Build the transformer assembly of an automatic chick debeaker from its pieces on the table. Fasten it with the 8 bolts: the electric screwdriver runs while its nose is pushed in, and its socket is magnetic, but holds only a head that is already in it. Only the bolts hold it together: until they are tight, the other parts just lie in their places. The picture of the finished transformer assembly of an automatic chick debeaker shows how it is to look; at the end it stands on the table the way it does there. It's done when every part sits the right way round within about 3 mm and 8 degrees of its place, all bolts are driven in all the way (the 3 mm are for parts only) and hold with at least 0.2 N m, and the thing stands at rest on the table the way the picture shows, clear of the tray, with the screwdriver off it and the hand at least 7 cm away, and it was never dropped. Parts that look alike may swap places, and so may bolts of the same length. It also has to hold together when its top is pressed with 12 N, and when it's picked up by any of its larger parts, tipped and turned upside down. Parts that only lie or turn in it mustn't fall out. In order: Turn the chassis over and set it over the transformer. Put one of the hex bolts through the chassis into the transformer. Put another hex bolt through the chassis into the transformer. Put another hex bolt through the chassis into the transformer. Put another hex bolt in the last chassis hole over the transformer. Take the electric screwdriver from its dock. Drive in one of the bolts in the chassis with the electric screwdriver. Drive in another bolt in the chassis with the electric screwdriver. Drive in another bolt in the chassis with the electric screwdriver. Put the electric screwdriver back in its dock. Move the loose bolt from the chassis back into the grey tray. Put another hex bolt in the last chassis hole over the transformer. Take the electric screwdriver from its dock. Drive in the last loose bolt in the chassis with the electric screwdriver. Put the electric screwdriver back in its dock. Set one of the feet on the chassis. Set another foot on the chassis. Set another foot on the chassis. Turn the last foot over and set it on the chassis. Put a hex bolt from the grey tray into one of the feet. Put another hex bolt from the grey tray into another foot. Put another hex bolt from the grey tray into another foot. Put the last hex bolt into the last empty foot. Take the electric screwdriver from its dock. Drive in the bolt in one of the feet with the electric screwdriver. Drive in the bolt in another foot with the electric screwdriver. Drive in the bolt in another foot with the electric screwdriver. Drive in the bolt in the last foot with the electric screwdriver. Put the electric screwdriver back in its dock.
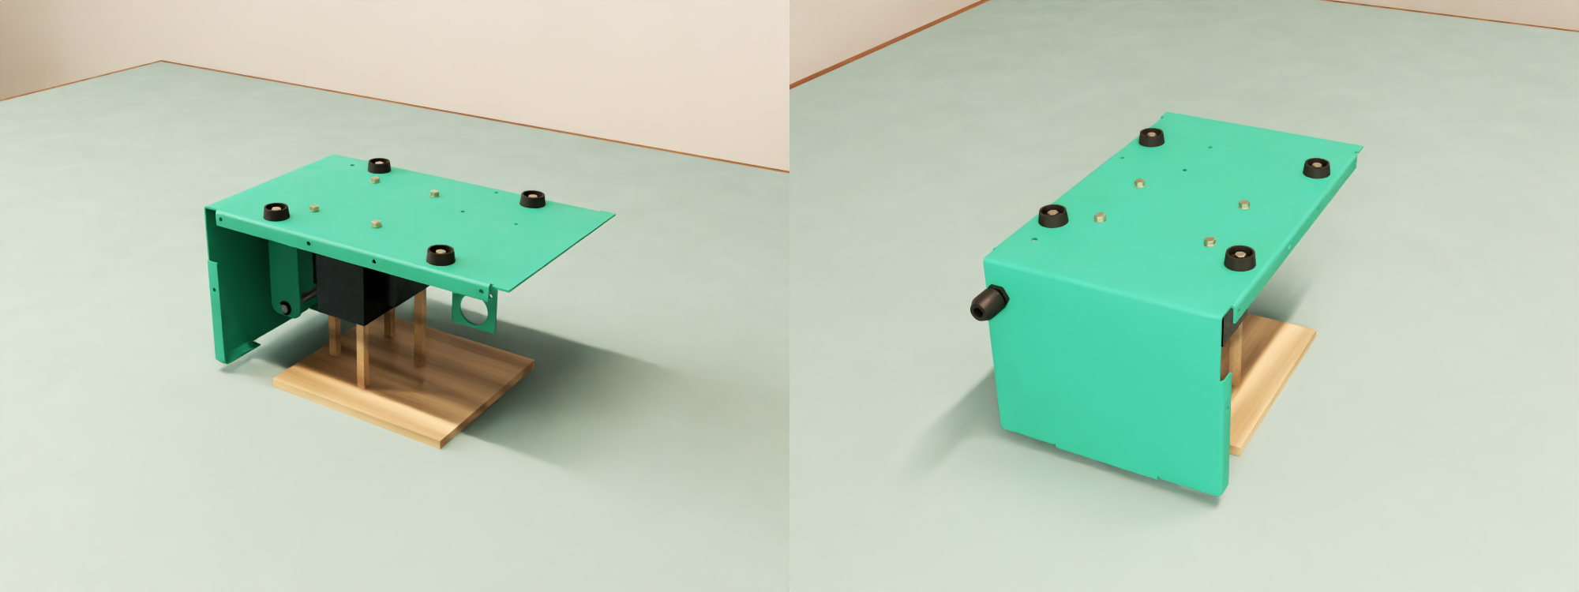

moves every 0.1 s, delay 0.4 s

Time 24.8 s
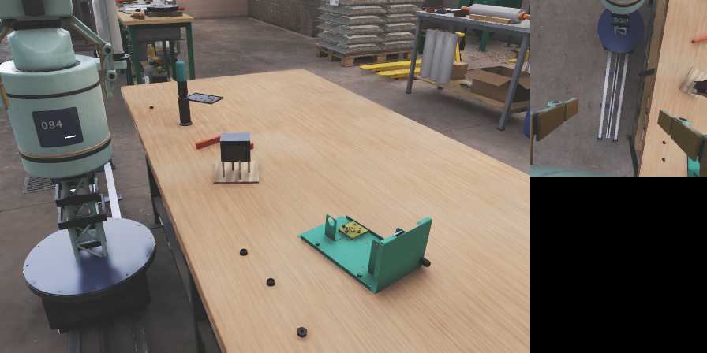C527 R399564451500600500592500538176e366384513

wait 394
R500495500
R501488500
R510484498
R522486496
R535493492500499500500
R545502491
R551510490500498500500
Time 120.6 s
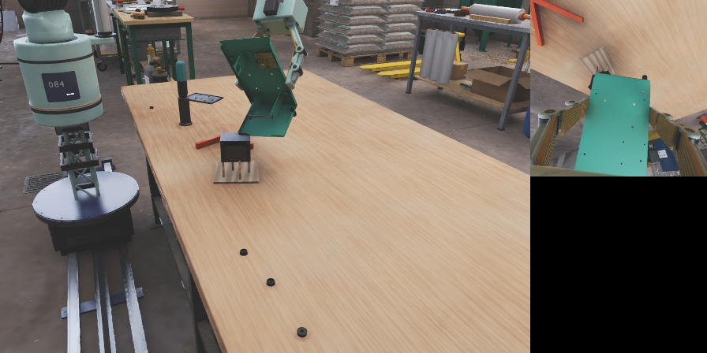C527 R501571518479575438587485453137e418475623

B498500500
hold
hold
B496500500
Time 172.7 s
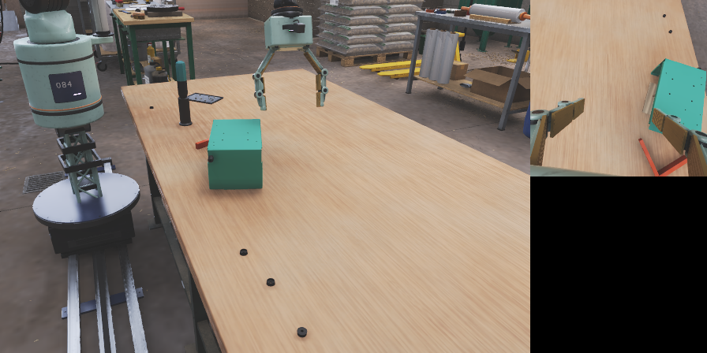C527 R524593542507595469403499476156e421470619

B546481572
B548477575
B551473578
B553468581
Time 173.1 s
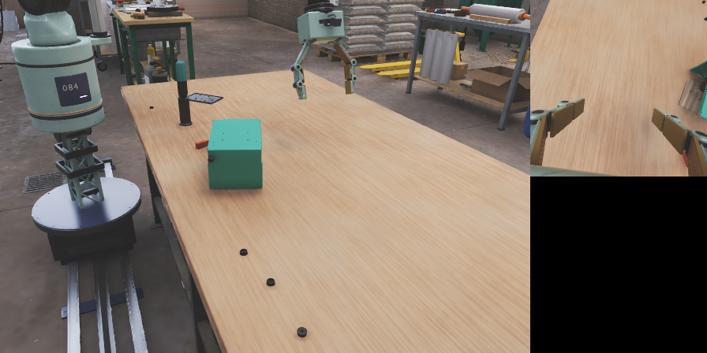C527 R556593577513595471410499457156e442471634

B554463583
B554458585
B554453587
B553447588
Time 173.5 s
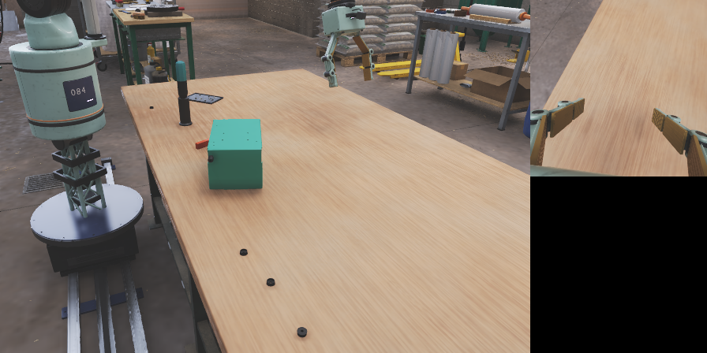C527 R579593612518595473419499441156e454471644

B551442589
B548438590
B544435590
B540432591
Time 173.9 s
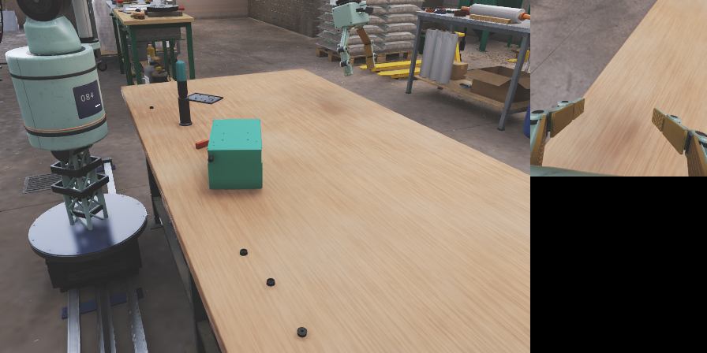C527 R594593661525595479439499421156e465471660

B536429590
B531427590
B525427589
B520428588
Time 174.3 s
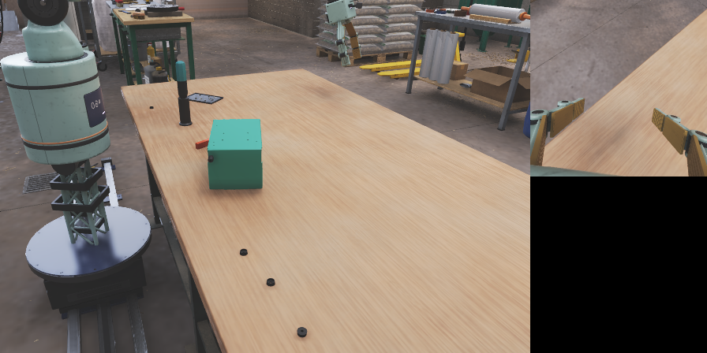C527 R591594699528595485458498409156e466471667

B515429587
B509431585
B505434583
B501438580
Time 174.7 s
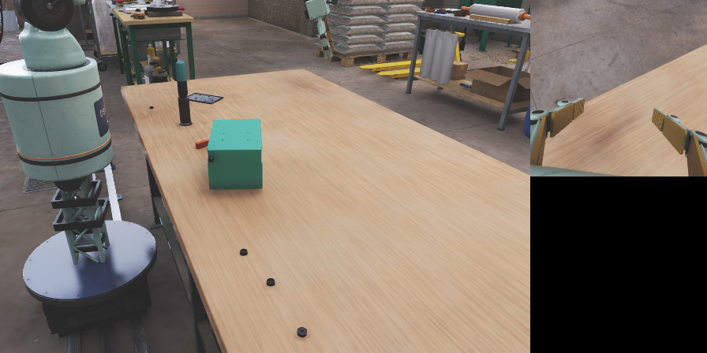C527 R571593735531595493483499402156e458471673

B497442578
B495446576
B493450573
B490455569
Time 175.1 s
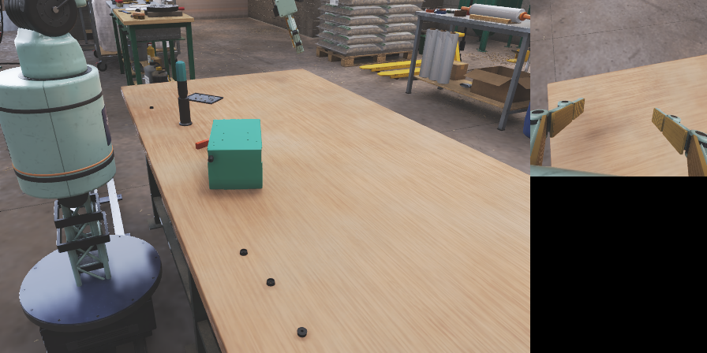C527 R531593765532595502510499401156e437471673

B489460565
B488464561
B488468558
B488472554
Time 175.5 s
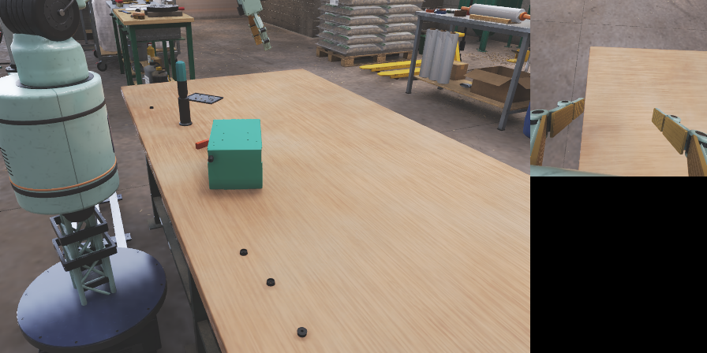C527 R488594779531595509531499405156e416471670

B489477549
B490480545
B491483540
B491486536
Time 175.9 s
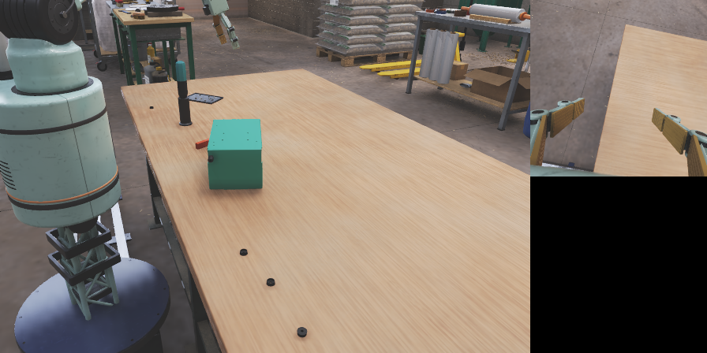C527 R452593784529595514546499411156e400471666

B492489530
B494491525
B495493520
B496495515
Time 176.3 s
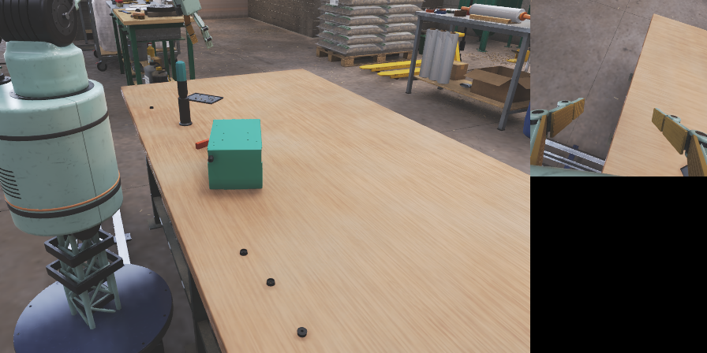C527 R416593785527595518558499419156e380471660

B498497510
B499499505
hold
hold
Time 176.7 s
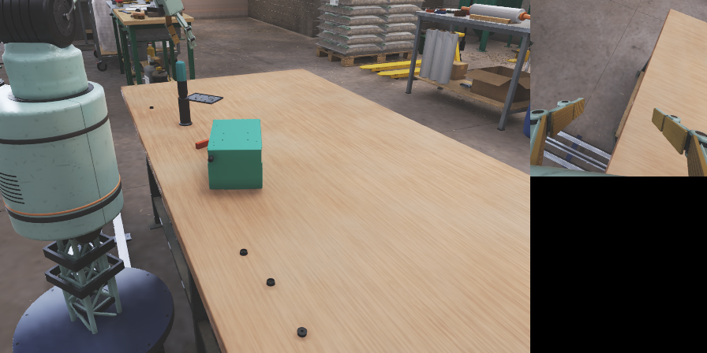C527 R400593785526595520563499423156e373470658

hold
R500500500
hold
hold
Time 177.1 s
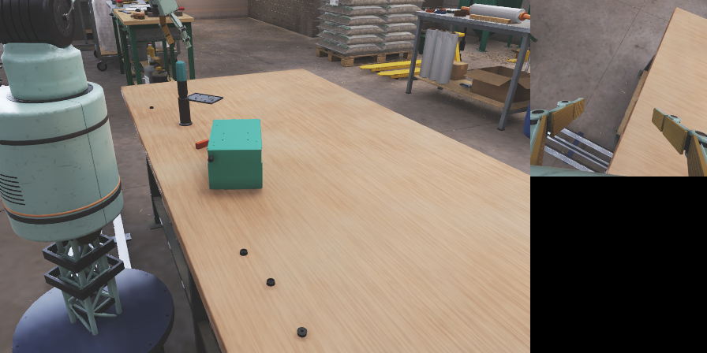C527 R394593784525595521565499424156e371470657

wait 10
R500496500
R500489499
R503483492500501500500
R507482482500502500494
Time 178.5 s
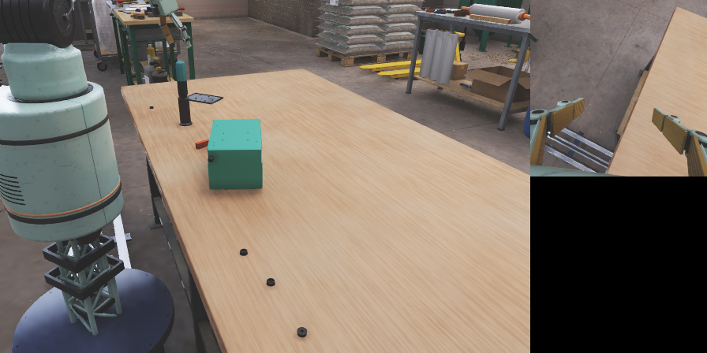C527 R394593784525595520565500424156e371470657

R513489469500505500500
R517496459499510501472
R519503453499514501500
R519507453498515501460
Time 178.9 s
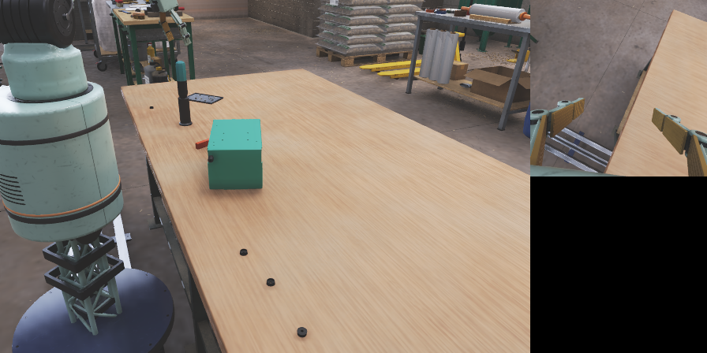C527 R395589782525595521564500423156e371467656

R518510453498515500460
R519513454497516500460
R518513454497516501460
R518513454497516501460
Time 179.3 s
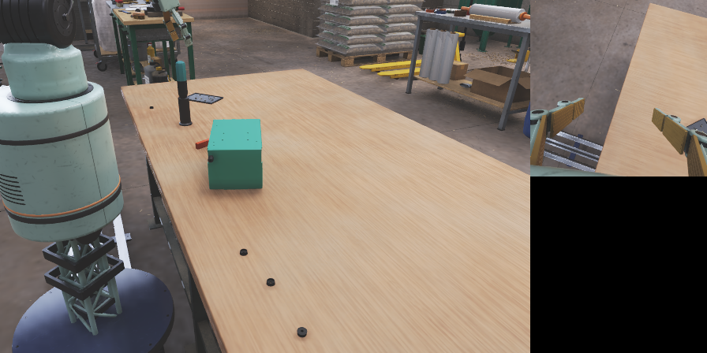C527 R402588765527595518552501415156e374451648

R518513455498516500460
R518514455498516500460
R519515454497516501460
R519513455498516501460
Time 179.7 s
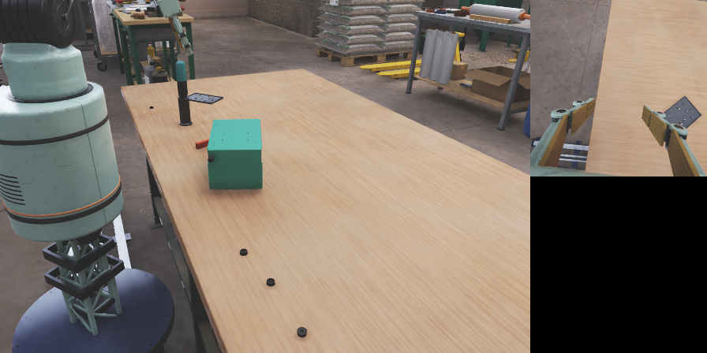C527 R410593746529595512533501406108e377443643

R518513454498516501460
R519514454498516500500
R519515453498516500500
R519514452498516501500
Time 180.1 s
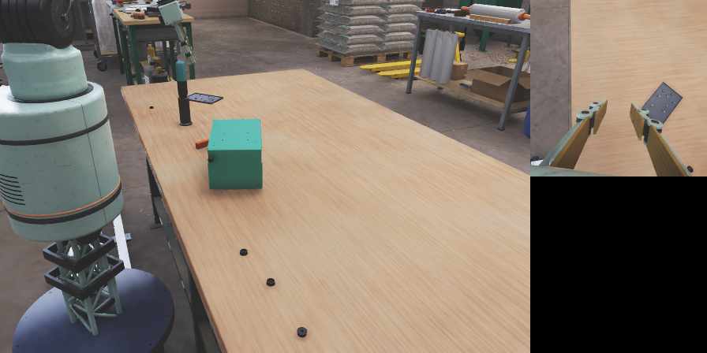C527 R417598728530595505511501401051e382437639

R519515452498516501500
R519518453498517501500
R518522456498516500500
R517524459498513500500
